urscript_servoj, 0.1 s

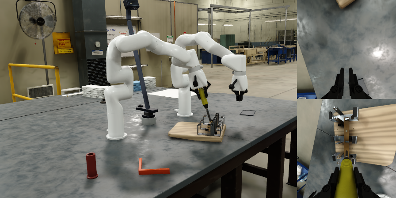R joints -11 8 68 118 -22 47 134, 391 91 230, 27 11 -96, -86 -41 -29, 33. L joints -8 -6 -1 134 0 52 -104, 471 400 173, 1 0 -100, -100 7 -1, 11. Camera 1360 -1286 538, -71 68 -19, 69 72 -4
servoj([-0.1997, 0.1314, 1.1897, 2.0512, -0.3861, 0.8243, 2.3314]) # right
rq_move(161) # right
servoj([-0.1450, -0.1113, -0.0239, 2.3328, 0.0004, 0.9158, -1.8095]) # left
rq_move(223) # left

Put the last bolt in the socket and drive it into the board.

servoj([-0.1122, 0.2743, 1.1345, 1.9183, -0.4534, 0.9658, 2.3460]) # right
rq_move(255) # right
rq_move(225) # left
